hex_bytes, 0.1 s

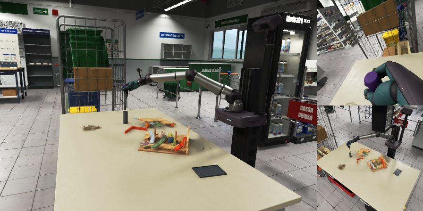R -284 274 1813, -78 50 -38, -41 6 91, 3, tips 16 40 123, 23 58 124, 6 57 124, -10 43 56, -22 41 51. Base. Camera 573, 1 22 98, 100 -3 0

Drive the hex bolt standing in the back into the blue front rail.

7D778472B8A57BD800FFF800800800800800800800800800800800800800800800800800800
